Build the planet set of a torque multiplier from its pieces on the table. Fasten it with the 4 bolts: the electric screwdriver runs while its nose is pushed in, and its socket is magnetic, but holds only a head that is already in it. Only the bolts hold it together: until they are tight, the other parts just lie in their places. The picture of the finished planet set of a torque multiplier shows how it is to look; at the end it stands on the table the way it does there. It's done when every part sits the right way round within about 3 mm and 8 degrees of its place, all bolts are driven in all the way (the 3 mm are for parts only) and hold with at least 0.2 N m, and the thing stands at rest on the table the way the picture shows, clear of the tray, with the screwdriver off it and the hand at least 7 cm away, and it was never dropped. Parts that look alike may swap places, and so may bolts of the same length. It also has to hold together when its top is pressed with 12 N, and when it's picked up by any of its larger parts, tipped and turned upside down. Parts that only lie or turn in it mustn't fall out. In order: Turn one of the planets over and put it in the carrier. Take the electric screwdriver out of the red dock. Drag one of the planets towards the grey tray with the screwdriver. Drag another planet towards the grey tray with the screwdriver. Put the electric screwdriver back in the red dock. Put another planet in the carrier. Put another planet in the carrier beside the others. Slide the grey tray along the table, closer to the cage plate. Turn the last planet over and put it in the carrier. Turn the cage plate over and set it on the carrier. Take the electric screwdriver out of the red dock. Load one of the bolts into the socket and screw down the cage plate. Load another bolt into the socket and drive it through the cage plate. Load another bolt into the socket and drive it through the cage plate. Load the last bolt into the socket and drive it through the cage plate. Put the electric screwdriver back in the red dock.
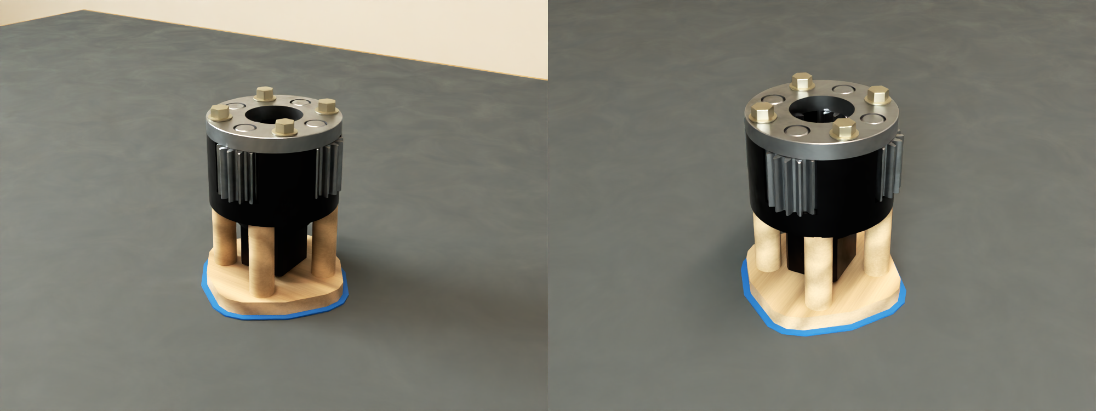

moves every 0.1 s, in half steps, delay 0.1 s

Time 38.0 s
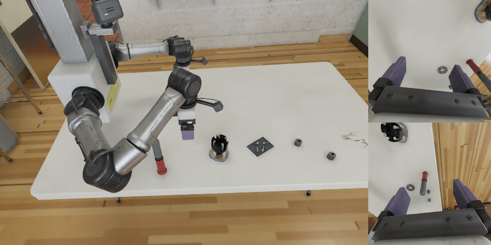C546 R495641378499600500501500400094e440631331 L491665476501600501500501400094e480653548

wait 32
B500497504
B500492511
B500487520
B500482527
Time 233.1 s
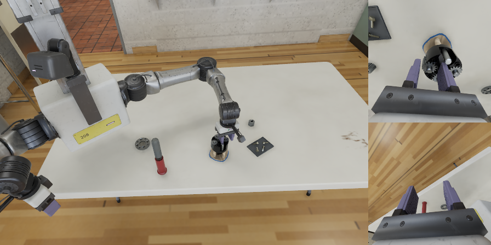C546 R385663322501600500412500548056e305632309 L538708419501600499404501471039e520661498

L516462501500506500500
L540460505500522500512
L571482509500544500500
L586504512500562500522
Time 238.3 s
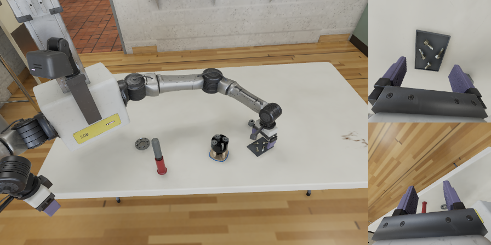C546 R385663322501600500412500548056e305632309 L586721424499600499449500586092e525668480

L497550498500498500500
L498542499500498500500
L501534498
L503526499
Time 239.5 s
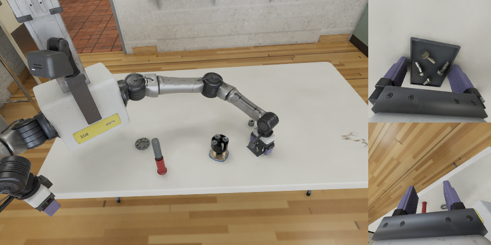C546 R385663322501600500412500548056e305632309 L585734424499600499448500585081e525672477

hold
hold
hold
hold
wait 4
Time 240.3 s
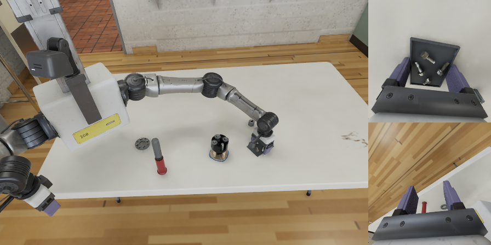C546 R385663322501600500412500548056e305632309 L585734424499600499448500585078e525672477

hold
hold
hold
hold
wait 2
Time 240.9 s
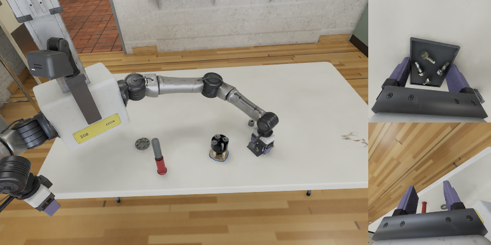C546 R385663322501600501412500548056e305632309 L585734424499600499448500585078e525672477

hold
hold
L501498498
L500496500
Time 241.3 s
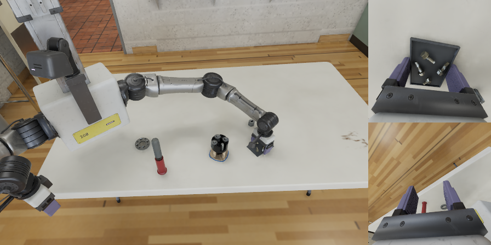C546 R385663322501600500412500548056e305632309 L585734424499600499448500585078e525672477

hold
L498496503
L494496505
L493496507
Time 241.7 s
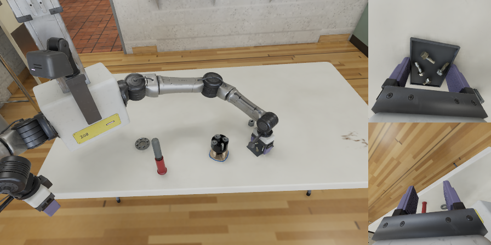C546 R385663321501600500412500548056e305632309 L585734424499600499448500585078e524672479

L490496510
L488498511
L487498513
L483498515
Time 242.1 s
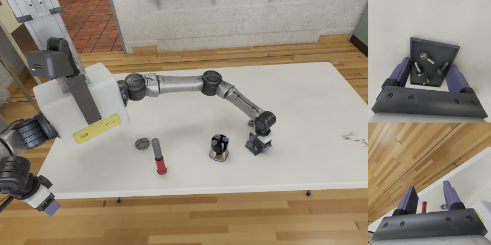C546 R385663321501600500412500548056e305632309 L582734426499600499448500585078e524671482

L479498517
L476498518
L476498518
L476498518
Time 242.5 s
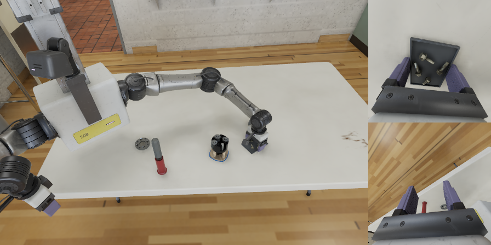C546 R385663321501600500412500548056e305632309 L578734430499600499448500585078e522670488

L474498521
L472496524
L469496527
L468498529
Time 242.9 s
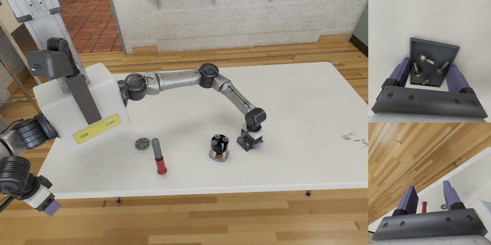C546 R385663321501600500412500548056e305632309 L571734435499600499448501585078e520667495

L465498530
L464498531
L461498532
L459498532
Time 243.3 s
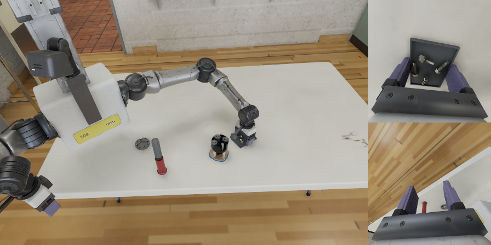C546 R385663321501600500412500548056e305632309 L564734440499600499448501586078e517664503

L458498534
L459496535
L459496535
L458496534e477484538
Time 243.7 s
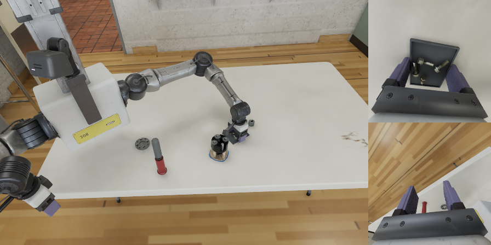C546 R385663321501600500412500548056e305632309 L556734447500600499448501585078e513659511

L460490534
L460492534
L461494532
L464496529e477486530
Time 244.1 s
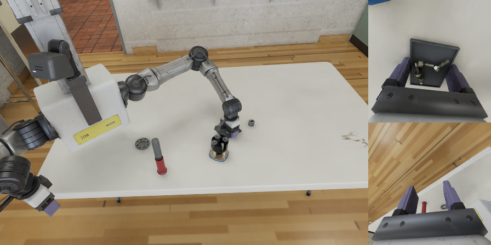C546 R384663322501600501412500548056e305633309 L547734454499600499448501585078e508655518

L466494528
L466496528
L466494528
L466492525
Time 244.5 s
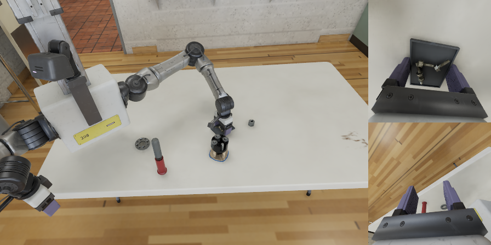C546 R385663321501600500412500548056e305633309 L538734460499600499448500585078e503651524

L470492523
L473494523
L475496522
L475496522e480492518
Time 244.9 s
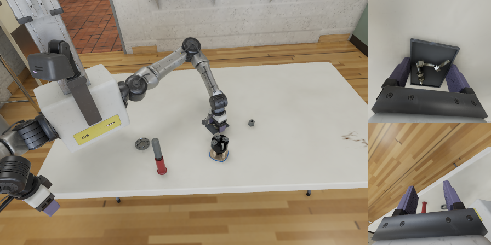C546 R385663321501600500412500548056e305633309 L532734465499600499448501585078e499647528

L478494519
L479494517
L481496514
L484494513
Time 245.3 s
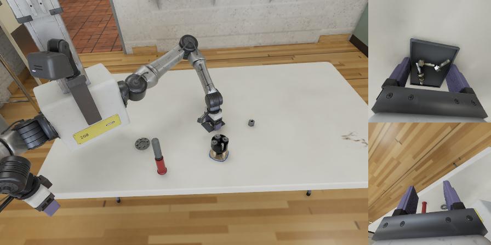C546 R385663321501600500412500548056e305632309 L527734468499600499448500585078e495646531

L485492512
L486492510
L489494509
L493494507
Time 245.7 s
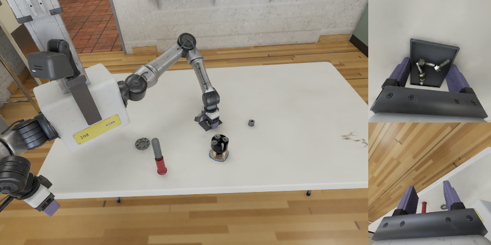C546 R384663322501600500412500548056e305632309 L524733470499600499448500585078e493644532

L497494505
L498494503
L498494503
L499498504500500500516
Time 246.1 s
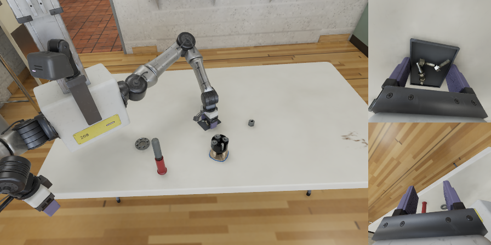C546 R384663321501600500412500548056e305632309 L523734471499600499448500585078e492643533

L501500503
L502502501
hold
hold
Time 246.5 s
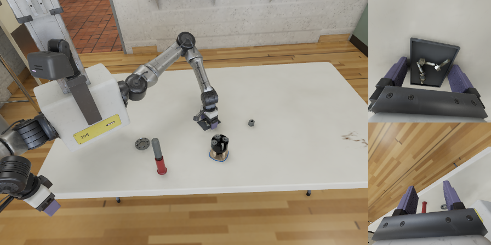C546 R385663322501600500412500548056e305632309 L523734471499600499448501585094e492643533

L500502500
hold
hold
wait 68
L502486501
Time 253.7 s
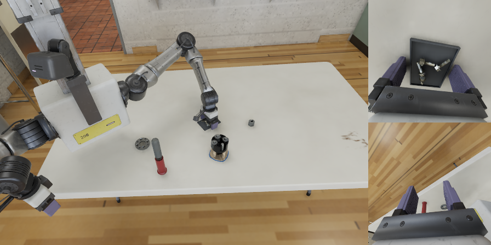C546 R385663322501600500412500548056e305632309 L523734471499600499448501585094e492643533

L506460502500500500494
L526444498
L555442494500500500485e502506501
L578450488
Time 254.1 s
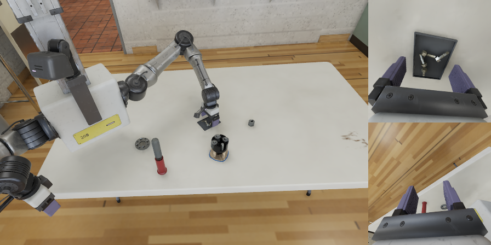C546 R385663322501600501412500548056e305632309 L527725471499600499448501586094e491642534

L588460487500500500474
L591470487
L594472486500502500480
L594476486
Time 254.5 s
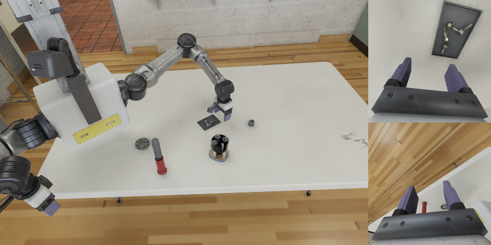C546 R385663322501600500412500548056e305632309 L546717468499600499448500586065e498646529

L594478486501502498490
L592480485
L591484487500500500496
L584498490
